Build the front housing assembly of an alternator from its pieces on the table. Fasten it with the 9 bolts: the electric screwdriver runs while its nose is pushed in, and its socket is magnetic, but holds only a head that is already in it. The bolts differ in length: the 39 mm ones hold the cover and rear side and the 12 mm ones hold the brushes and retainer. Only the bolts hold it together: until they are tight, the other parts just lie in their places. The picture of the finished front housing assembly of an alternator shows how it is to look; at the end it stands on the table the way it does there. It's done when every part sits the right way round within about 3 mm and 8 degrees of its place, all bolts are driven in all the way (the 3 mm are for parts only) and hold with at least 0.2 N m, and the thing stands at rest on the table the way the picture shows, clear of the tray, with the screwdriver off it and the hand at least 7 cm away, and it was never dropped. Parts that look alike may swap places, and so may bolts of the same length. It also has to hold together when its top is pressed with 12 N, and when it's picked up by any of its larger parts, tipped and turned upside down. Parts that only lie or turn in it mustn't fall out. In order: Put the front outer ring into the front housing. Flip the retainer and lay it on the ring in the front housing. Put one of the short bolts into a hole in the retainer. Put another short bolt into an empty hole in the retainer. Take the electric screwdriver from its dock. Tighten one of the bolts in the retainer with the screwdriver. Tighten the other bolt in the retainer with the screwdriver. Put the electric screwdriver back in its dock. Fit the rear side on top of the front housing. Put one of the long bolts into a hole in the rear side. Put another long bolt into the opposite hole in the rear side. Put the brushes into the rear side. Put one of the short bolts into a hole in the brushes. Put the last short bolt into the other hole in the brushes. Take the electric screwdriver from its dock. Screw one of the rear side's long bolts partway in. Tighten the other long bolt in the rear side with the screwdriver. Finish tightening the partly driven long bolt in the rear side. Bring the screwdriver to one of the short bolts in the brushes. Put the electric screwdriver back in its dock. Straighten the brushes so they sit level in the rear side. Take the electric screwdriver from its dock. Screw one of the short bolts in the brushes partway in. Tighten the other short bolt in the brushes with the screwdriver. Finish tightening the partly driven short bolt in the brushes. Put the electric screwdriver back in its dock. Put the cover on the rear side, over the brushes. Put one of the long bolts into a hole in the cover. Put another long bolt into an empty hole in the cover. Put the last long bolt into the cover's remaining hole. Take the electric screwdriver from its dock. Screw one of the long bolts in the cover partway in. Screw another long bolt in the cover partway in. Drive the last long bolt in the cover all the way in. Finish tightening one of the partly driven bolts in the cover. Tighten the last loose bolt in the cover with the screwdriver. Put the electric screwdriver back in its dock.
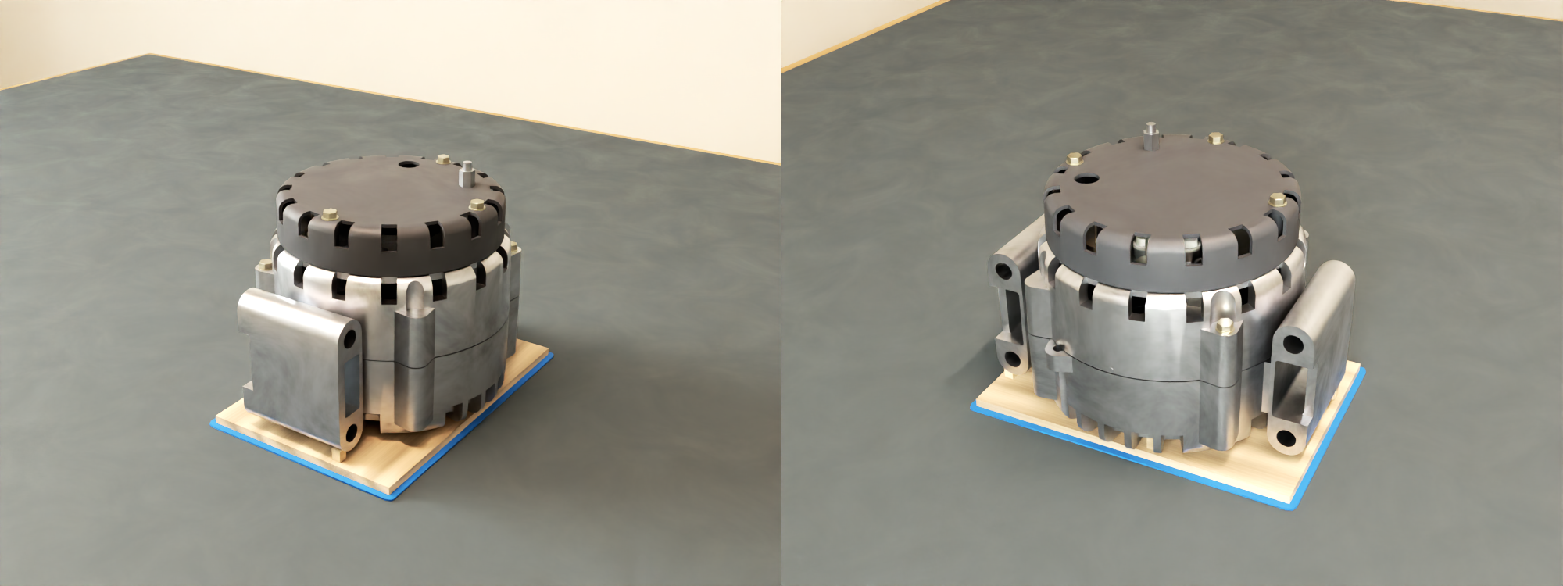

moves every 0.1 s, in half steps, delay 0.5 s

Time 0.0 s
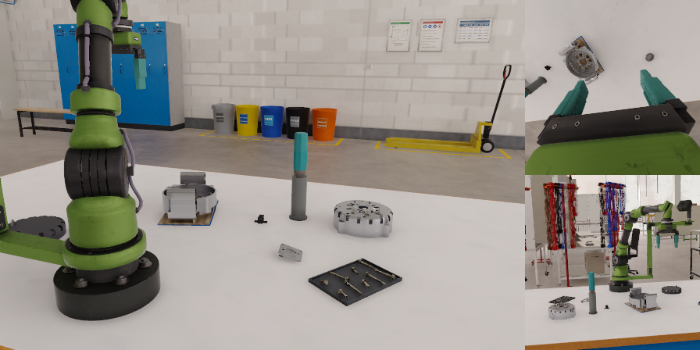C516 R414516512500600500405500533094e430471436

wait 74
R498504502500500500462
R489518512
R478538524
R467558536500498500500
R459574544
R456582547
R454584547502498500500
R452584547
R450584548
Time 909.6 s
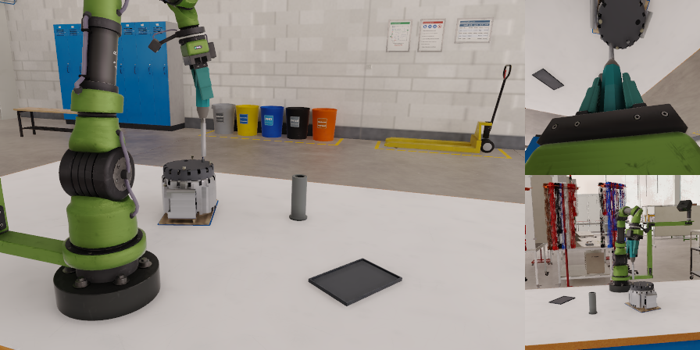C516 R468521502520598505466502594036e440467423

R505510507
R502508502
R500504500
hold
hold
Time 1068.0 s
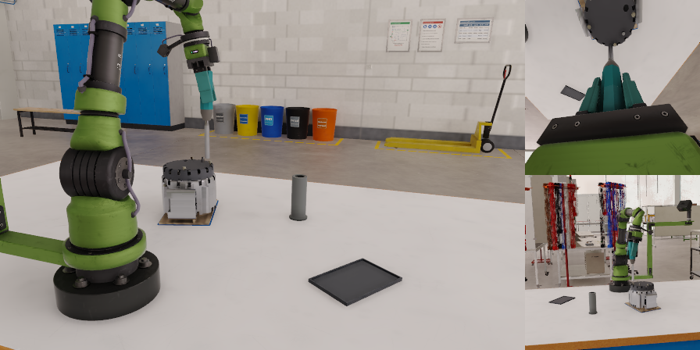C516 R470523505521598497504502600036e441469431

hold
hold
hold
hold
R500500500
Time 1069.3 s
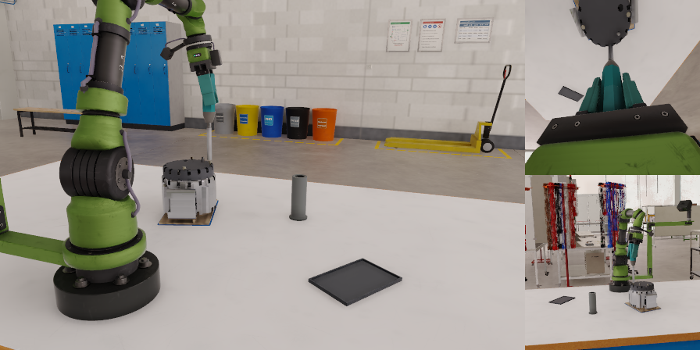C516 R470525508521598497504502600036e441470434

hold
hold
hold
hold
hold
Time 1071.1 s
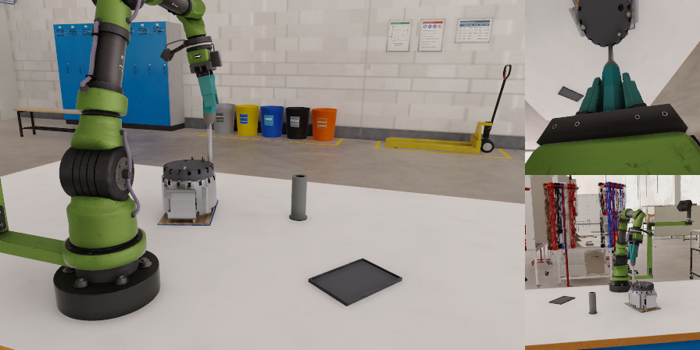C516 R471526508521598497504502600036e441470434

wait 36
R498506500
hold
R500508500
R500510500
R500510500
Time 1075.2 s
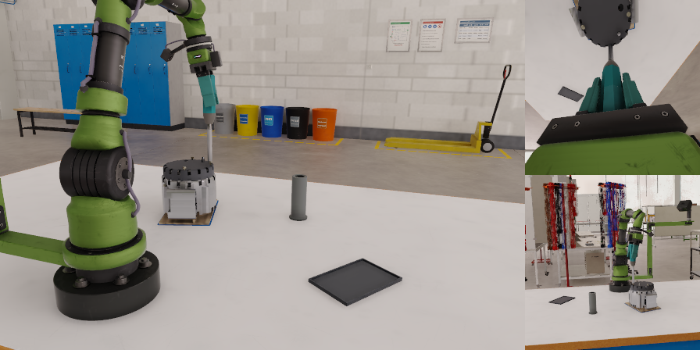C516 R471526508521598497504502600036e441470433

R498510498
R498508498
hold
hold
hold
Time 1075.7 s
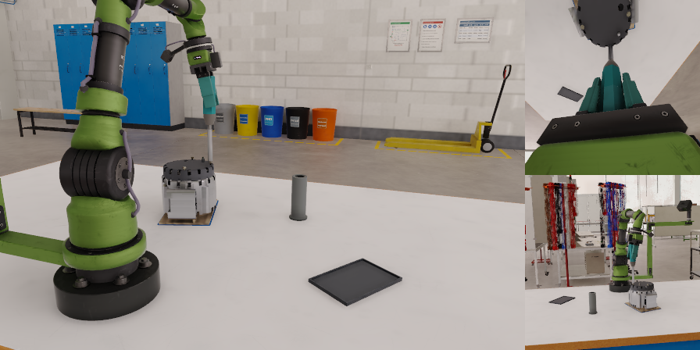C516 R471527508521598497504502600036e441470433

hold
hold
hold
hold
hold
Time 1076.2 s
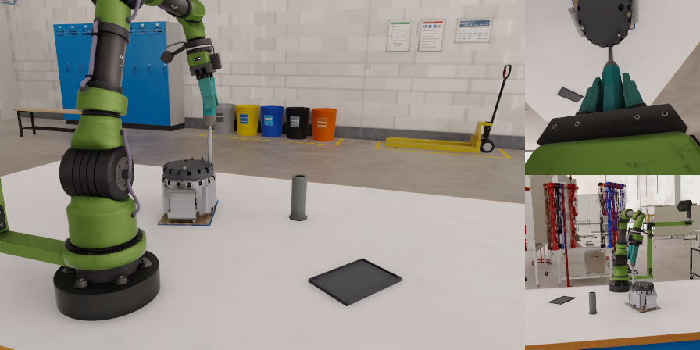C516 R471527508521598498504502600036e441470433

hold
hold
hold
hold
hold
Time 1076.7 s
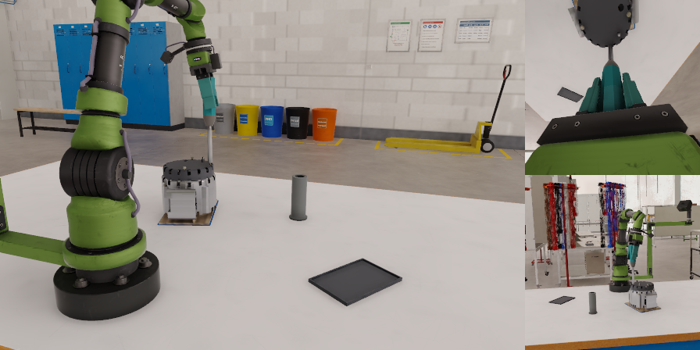C516 R471527508521598498503502600036e441470433

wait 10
R500506500
hold
R500508500
hold
hold
hold
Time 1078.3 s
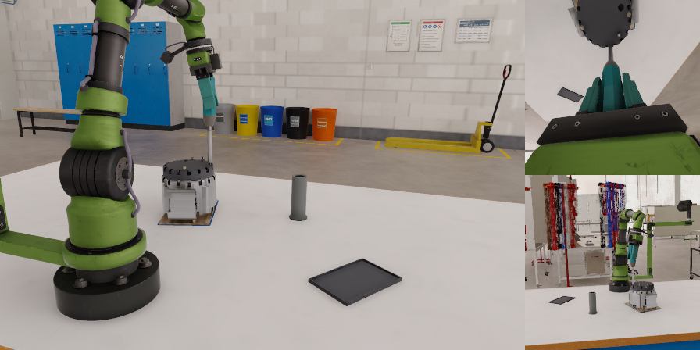C516 R471527508521598498504502600036e441470433

hold
hold
hold
hold
hold
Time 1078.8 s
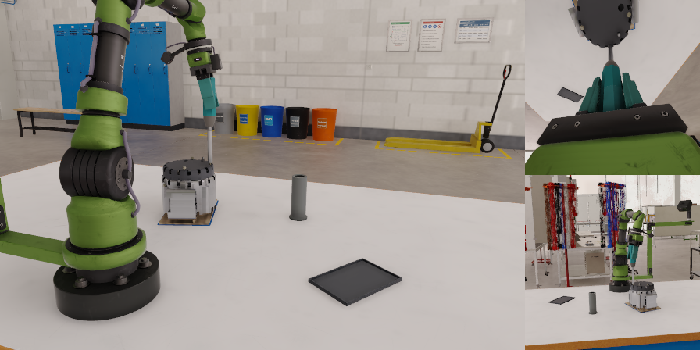C516 R471527508521598497503502600036e441470433

hold
hold
hold
hold
hold
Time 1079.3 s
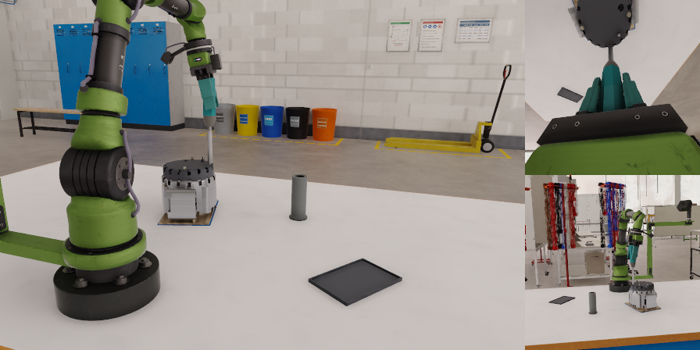C516 R471528508521598497503502600036e441470433

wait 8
R500502500
R500500500
hold
hold
hold
hold
hold
hold
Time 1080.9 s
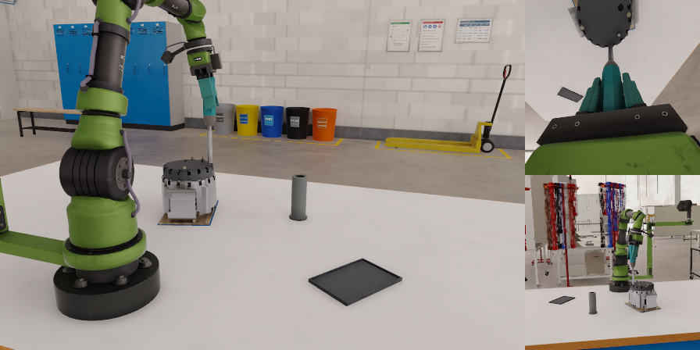C516 R471527508521598497504502600036e441470434

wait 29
R500506500
R500508500
R500510500
R498510500
R498510498
hold
hold
R498508500
hold
R500510500
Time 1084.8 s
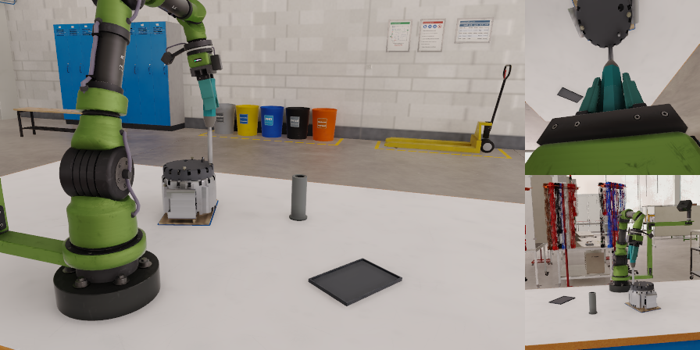C516 R471528508521598497504502600036e441470434

hold
hold
R498510500
hold
hold
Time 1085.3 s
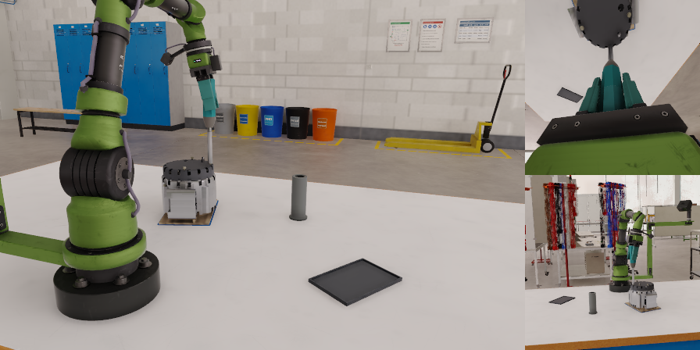C516 R471528508521598498503502600036e441470433

hold
hold
hold
hold
hold
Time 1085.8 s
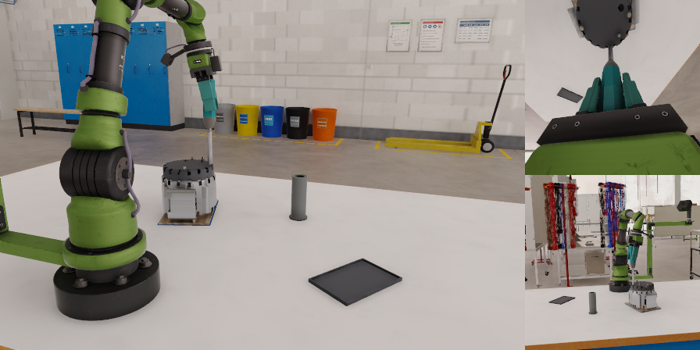C516 R471529508521598497504502600036e441470433

hold
hold
hold
hold
hold
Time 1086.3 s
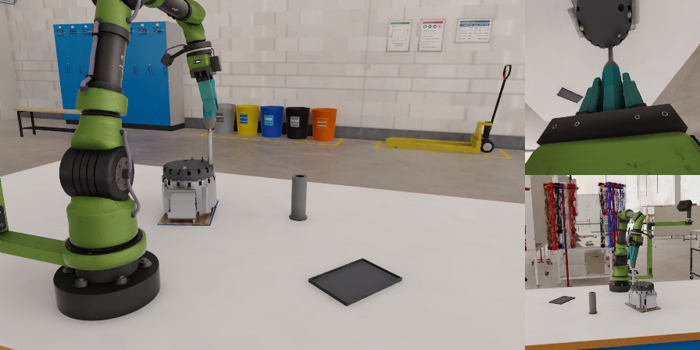C516 R471529508521598497503502600036e441470433

hold
hold
R500508498
hold
hold
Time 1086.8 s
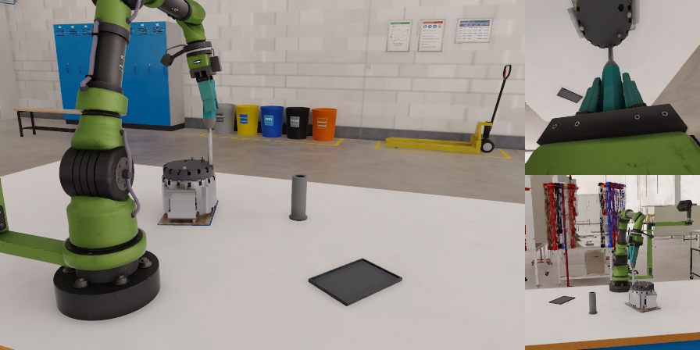C516 R471529508521598497503502600036e441470433

hold
hold
hold
hold
hold
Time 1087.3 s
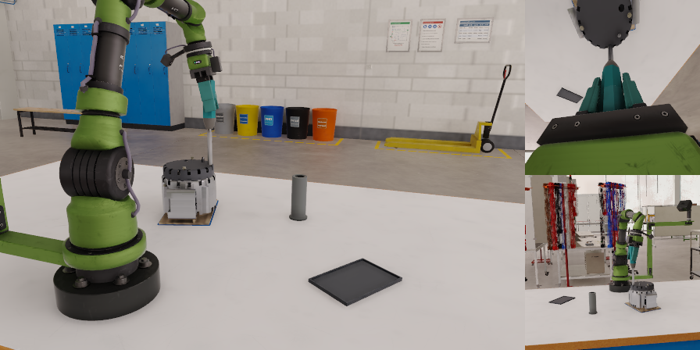C516 R471529508521598498503502600036e441470433

hold
hold
hold
hold
hold
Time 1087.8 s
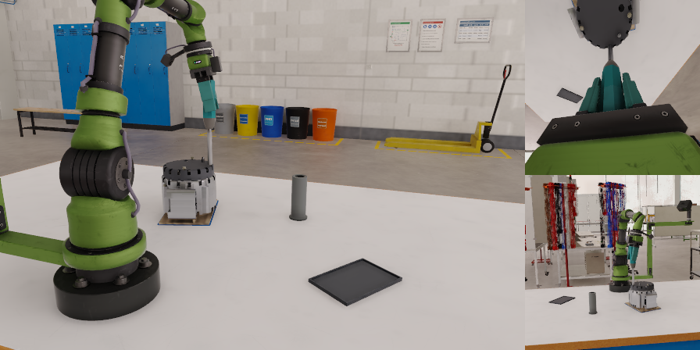C516 R471529508521598498504502600036e441470433

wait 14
R500504500
R500496500
R498486500
R498476500
R495464505
R481472520
R463484537
R450492546
R448496550
R457500544
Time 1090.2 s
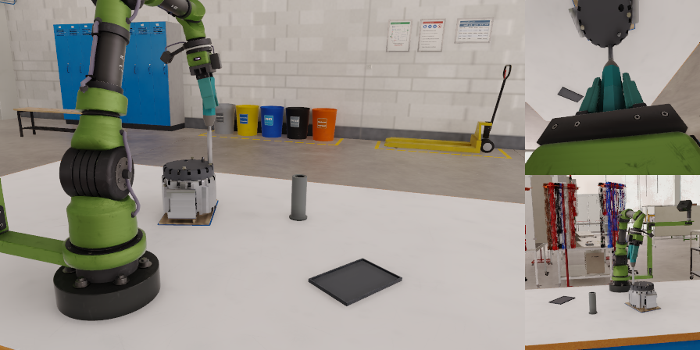C516 R470526508521598497504502600036e441470433

R470504532
R483512519
R494516507
R500510502
hold
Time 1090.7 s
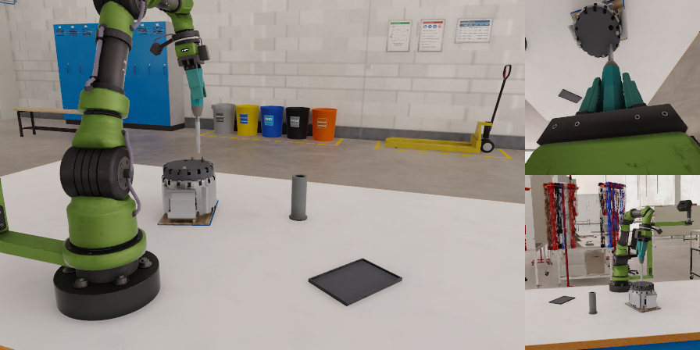C516 R460522517521598497504502600036e439474442

hold
hold
hold
hold
hold
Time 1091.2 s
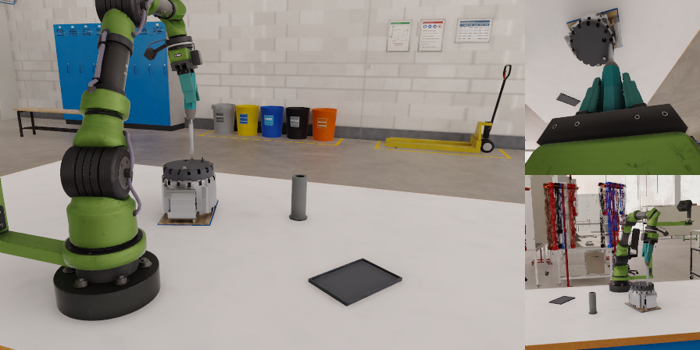C516 R456525522521598497504502600036e438476446

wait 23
R500500500
R500502500
R500502500
R502502500
R502504500
hold
hold
hold
hold
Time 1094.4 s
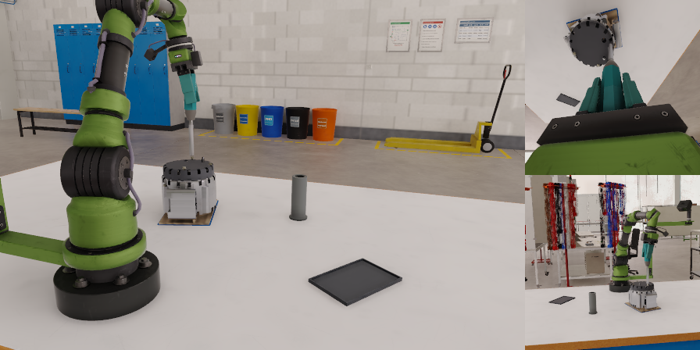C516 R456526522520598497504502600036e438476446

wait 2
R500500500
hold
R500502500
R500502500
R500504498
hold
R500502500
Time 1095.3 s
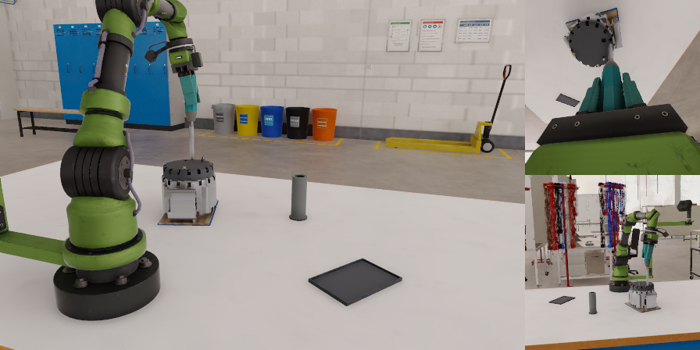C516 R457526522521598497504502600036e439476446

R500502500
hold
hold
hold
hold
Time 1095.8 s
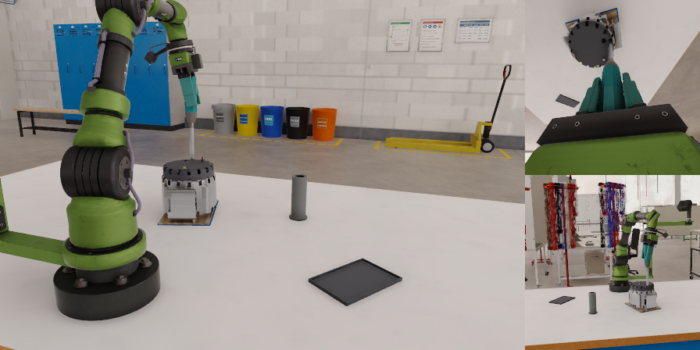C516 R457527522520598498504502600036e439476446

hold
hold
hold
hold
hold
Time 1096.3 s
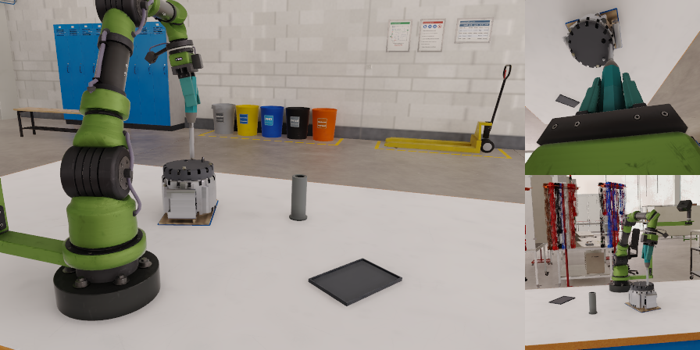C516 R457527522520598497504502600036e439476446

hold
hold
hold
hold
hold
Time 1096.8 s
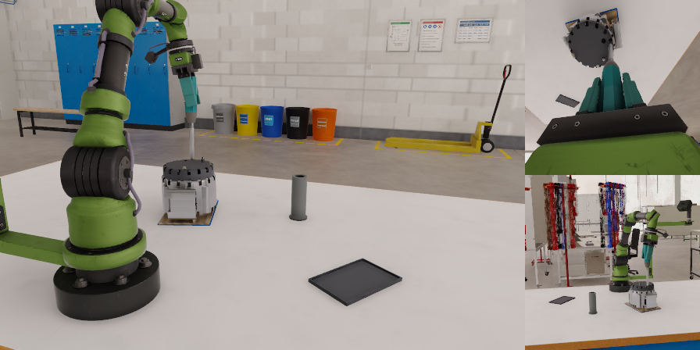C516 R457527522520598498504502600036e439476446

hold
hold
hold
hold
hold
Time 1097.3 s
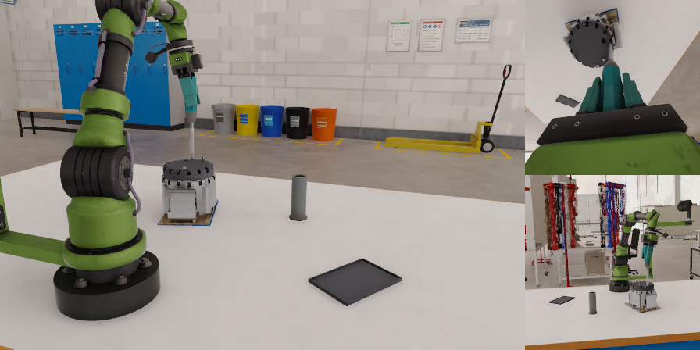C516 R457527522520598498504502600036e439476446

hold
hold
hold
hold
hold
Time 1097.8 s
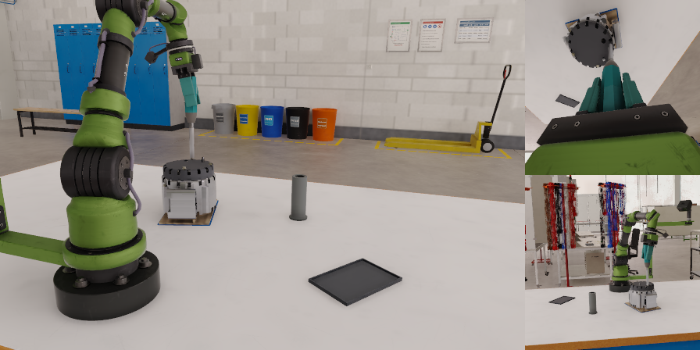C516 R457527522520598498504502600036e439476446

hold
hold
hold
hold
hold
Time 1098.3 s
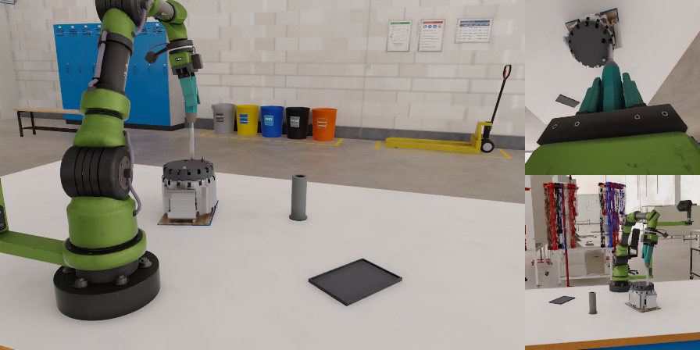C516 R457527522520598498504502600036e439476446

hold
hold
R500504500
R500506500
R500508500
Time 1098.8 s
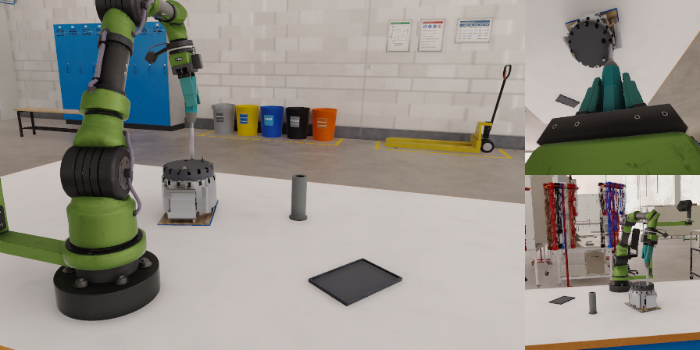C516 R457527522520598498504502600036e439476446

R500510498
R500510498
R500510500
hold
R500510500
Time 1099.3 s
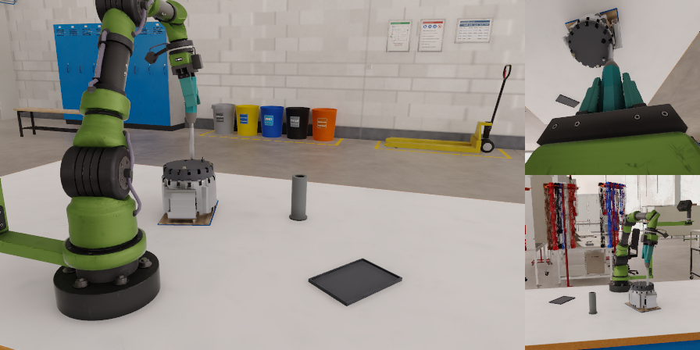C516 R457527522520598497504502600036e439476446

hold
hold
hold
R500510500
hold
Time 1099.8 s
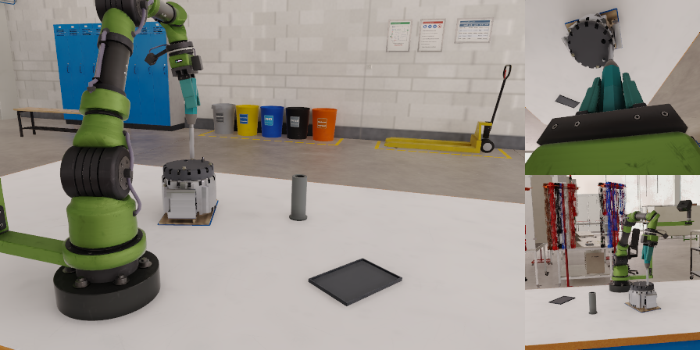C516 R456528522520598498504502600036e439476446

hold
R500510500
hold
hold
R500510500
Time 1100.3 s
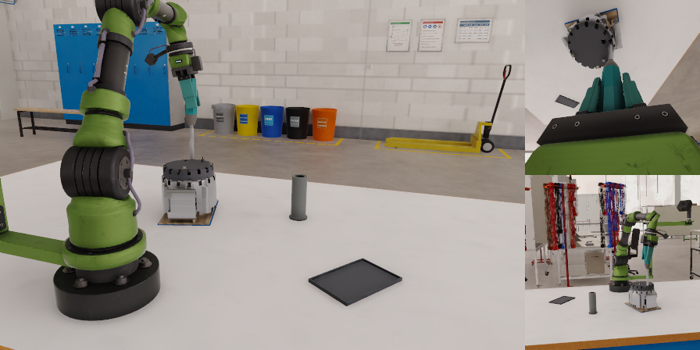C516 R456529522520598498504502600036e439476446

hold
R500510500
hold
hold
hold
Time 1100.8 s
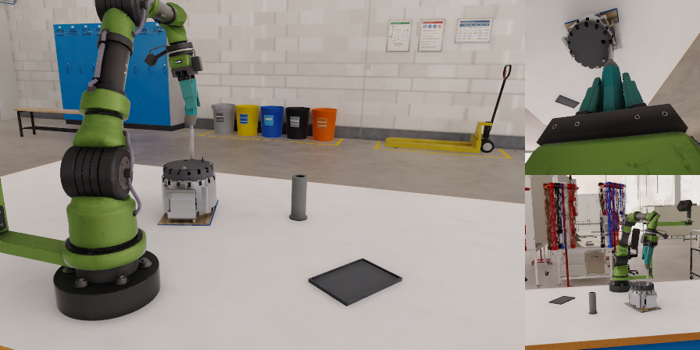C516 R456529522521598498504502600036e439476446

hold
hold
hold
hold
hold
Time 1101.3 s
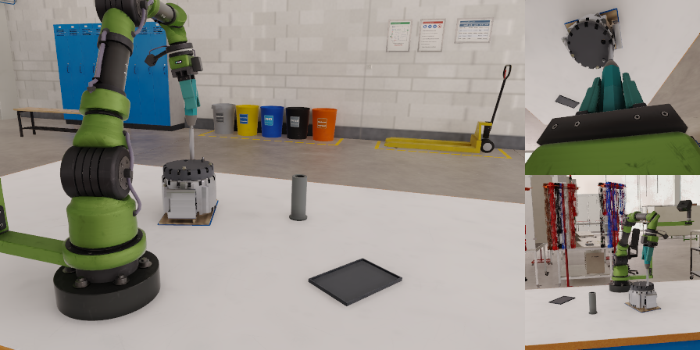C516 R456529522521598498504502600036e439476446

hold
hold
hold
hold
R500510498
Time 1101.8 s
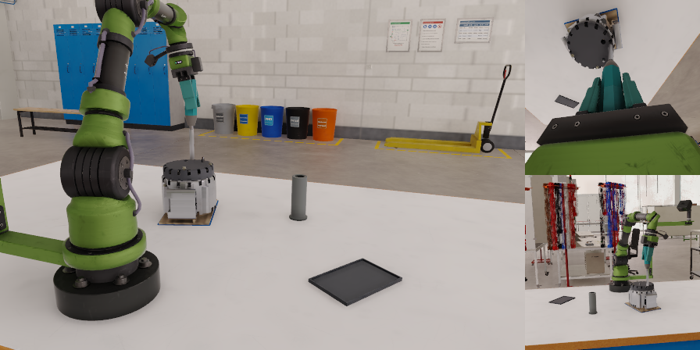C516 R456529522521598498503502600036e439476446

hold
hold
R500510500
hold
hold
